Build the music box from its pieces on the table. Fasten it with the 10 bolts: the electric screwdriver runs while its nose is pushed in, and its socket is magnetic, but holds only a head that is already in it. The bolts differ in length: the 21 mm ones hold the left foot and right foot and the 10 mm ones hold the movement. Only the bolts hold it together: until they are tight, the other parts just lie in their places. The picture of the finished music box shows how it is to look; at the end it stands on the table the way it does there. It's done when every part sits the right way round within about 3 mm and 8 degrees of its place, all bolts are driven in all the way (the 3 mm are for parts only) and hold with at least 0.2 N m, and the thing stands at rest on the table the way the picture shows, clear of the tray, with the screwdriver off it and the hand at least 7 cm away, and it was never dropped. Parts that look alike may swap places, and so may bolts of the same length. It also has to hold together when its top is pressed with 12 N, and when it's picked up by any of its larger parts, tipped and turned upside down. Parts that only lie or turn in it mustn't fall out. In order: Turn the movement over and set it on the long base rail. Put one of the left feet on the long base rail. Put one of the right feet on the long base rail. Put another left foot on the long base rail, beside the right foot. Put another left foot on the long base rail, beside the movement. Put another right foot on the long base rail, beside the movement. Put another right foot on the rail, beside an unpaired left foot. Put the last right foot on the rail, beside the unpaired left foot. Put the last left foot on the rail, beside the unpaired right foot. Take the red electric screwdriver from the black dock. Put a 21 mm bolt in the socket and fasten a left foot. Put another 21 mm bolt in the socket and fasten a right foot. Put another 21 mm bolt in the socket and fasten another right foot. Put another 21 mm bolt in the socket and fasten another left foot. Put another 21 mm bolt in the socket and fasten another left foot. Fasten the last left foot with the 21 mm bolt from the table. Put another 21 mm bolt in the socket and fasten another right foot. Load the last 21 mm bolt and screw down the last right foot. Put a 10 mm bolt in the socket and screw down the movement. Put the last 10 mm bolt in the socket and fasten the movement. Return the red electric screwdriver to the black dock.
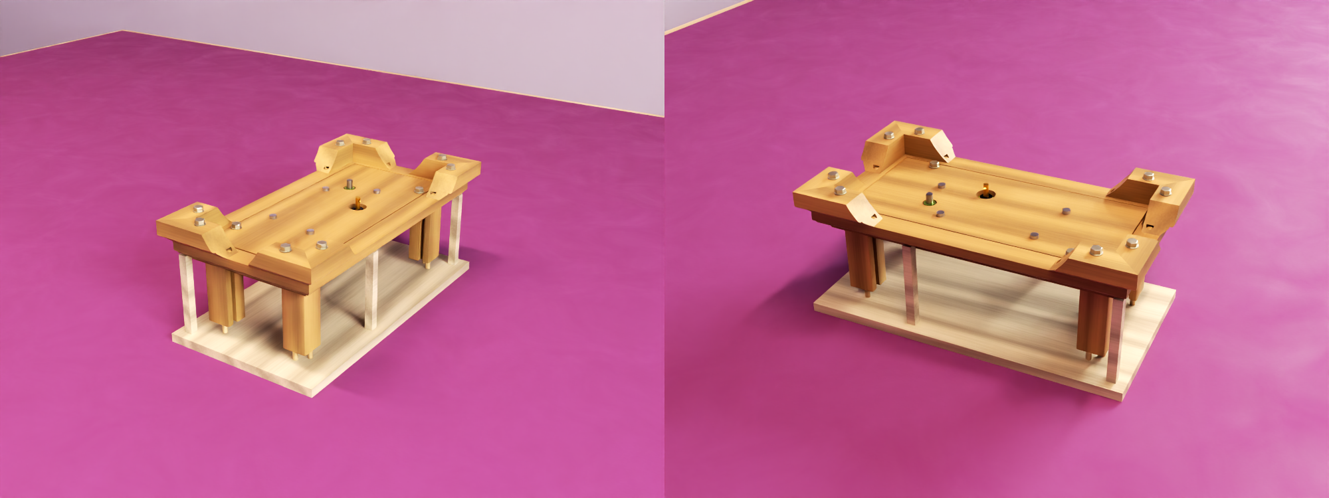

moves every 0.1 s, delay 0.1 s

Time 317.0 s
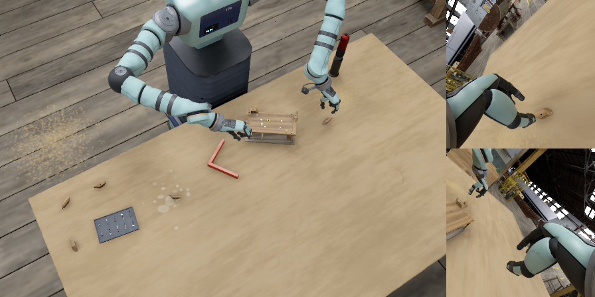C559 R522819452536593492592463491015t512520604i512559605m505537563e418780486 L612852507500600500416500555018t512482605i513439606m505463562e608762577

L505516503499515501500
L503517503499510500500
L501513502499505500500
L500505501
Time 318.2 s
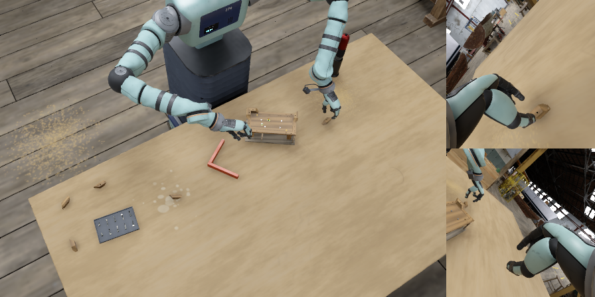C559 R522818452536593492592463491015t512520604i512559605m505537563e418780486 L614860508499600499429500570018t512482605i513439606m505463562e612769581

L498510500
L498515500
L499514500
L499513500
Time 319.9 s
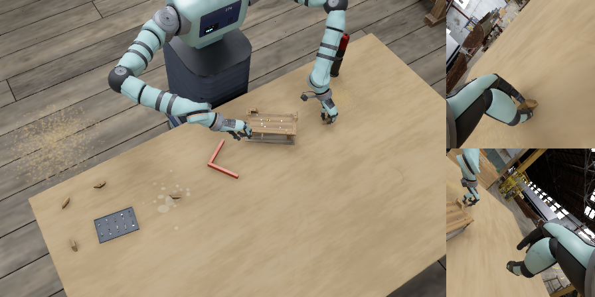C559 R522818452536593492592463491015t512520604i512559605m505537563e418780486 L614871507499600499429500570005t513473604i513448605m505463559e611776577

hold
Lm500500497
hold
Lm500500498
Lm500500498
Lm500500498
hold
Lm500499499
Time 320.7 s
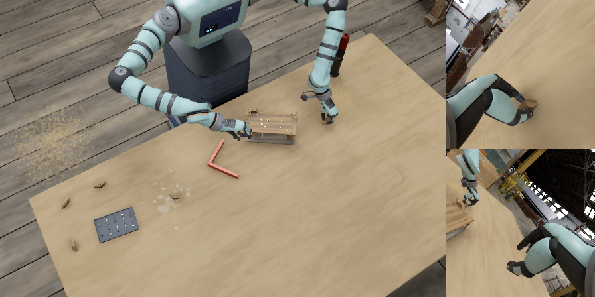C559 R522818452536593492592463491015t512520604i512559605m505537563e418780486 L614871507499600499429500570005t513473604i513448605m506463553e611776577

Lm500499499
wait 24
Lt500491497
hold
hold
hold
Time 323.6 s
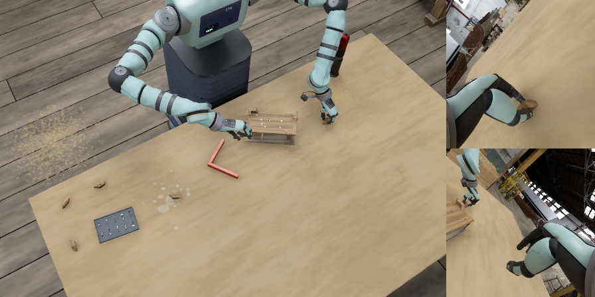C559 R522818452536593492592463491015t512520604i512559605m505537563e418780486 L614871507499600499429500570005t512473604i513448605m506462553e611776577

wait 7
Lt501491498
hold
hold
hold
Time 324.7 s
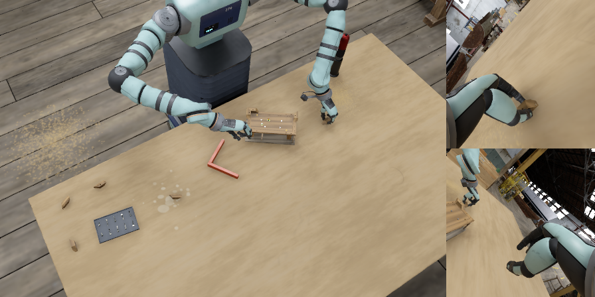C559 R522818452536593491592463491015t512520604i512559605m505537563e418780486 L614871507499600499429500570005t512473604i513448605m506462553e611776577

hold
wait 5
Lt502490497
hold
hold
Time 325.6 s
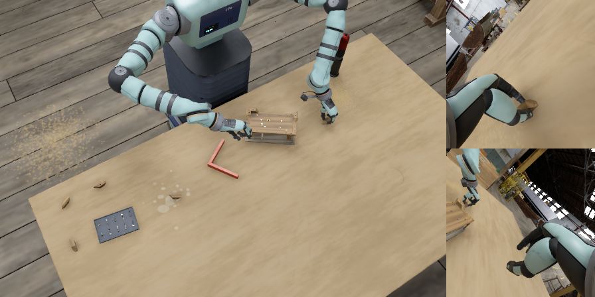C559 R522818452536593492592463491015t512520604i512559605m505537563e418780486 L614871507499600499429500570005t512473604i513448605m506462553e611776577

hold
hold
hold
Lt501490497
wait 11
Lt500490497
hold
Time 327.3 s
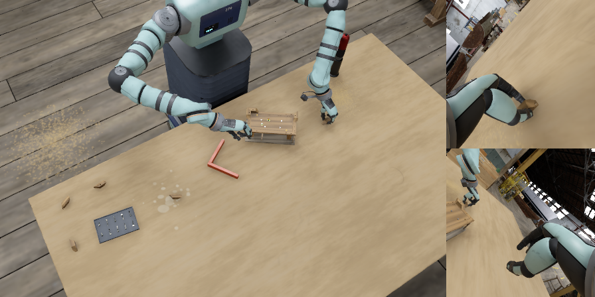C559 R522818452536593492592463491015t512520604i512559605m505537563e418780486 L614871507499600499429500570005t513473604i513448605m506462553e611776577

hold
hold
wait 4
Lt502491497
hold
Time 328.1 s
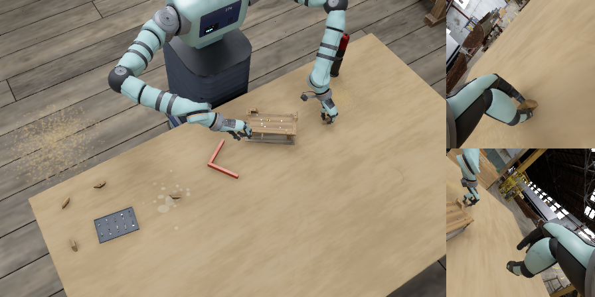C559 R522818452536593492592463491015t512520604i512559605m505537563e418780486 L614871507499600499429500570005t512473604i513448605m506462553e611776577

hold
hold
hold
hold
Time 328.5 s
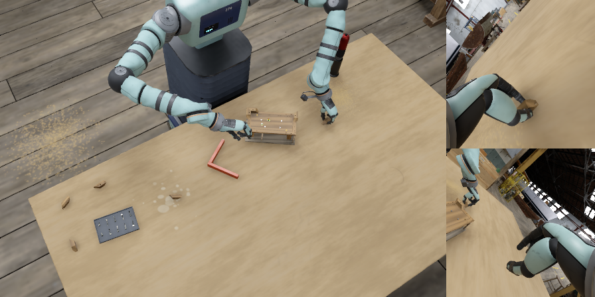C559 R522818452536593492592463491015t512520604i512559605m505537563e418780486 L614871507499600499429500570005t513473604i513448605m506462553e611776577

Lt500490497
hold
hold
hold
hold
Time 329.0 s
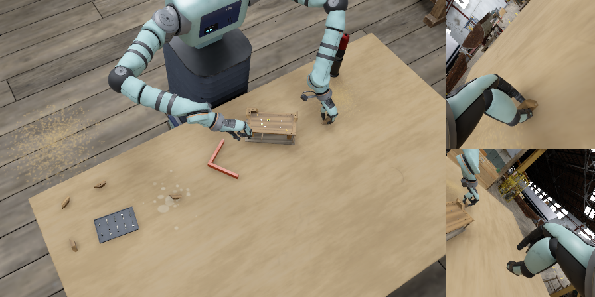C559 R522818452536593492592463491015t512520604i512559605m505537563e418780486 L614871507499600499429500570005t512473604i513448605m506462553e611776577

hold
hold
hold
hold
Lt502491497
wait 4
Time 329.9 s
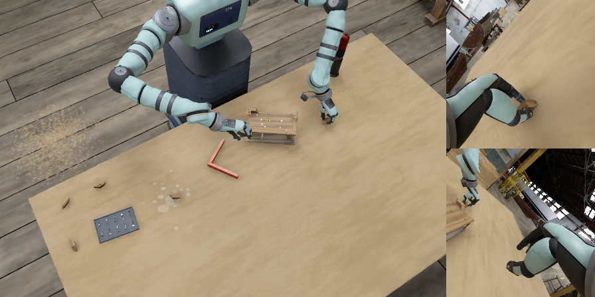C559 R522818452536593492592463491015t512520604i512559605m505537563e418780486 L614871507499600499429500570005t513473604i513448605m506462553e611776577

R498500500500501500500 L500496501t500491498
R491504497500504502500 L500488501
R482508493500508504500t500499500 L499479500500501500500
R475512489499512505500 L495470498500506500500t501490497
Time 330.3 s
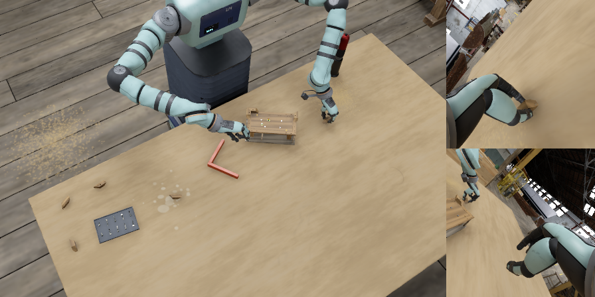C559 R519820451534593490593465487015t512520604i512559605m505537563e417779487 L614868507499600499429500571006t512473604i513448605m506462553e611775578

R471514486499515507500 L488464495500511500500
R469514486499516508500 L478463488500515500500
R470513486499516508500i500501500 L470466482500517500500
R471511485500517507500 L465471479500518500500
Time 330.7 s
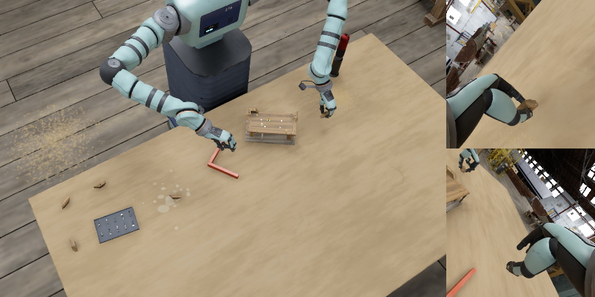C559 R506827444521596483591474467016t512519604i512559605m505537563e412774490 L607853502499600499443500582005t512473604i513448605m506462553e610765580

R473510486500517508500t500499500 L464476478500518500500
R474510486499517508500 L462480478500518500500
R475510485499517508500 L462484478500518501500
R475510487499517508500 L463488478500519501500
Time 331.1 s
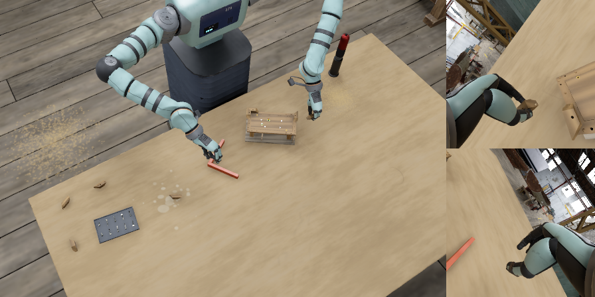C559 R493832437506598479581483444017t512519604i512560605m505537563e409773492 L590843492500600500468500595005t512473604i513448605m506462553e605760575

R476510488499517508500 L464493479499519500500
R477509489499517508500e506500497 L467499481499518500500
R478509489499517508500 L473506485499516501500
R479510490499517508500 L482514491499513501500
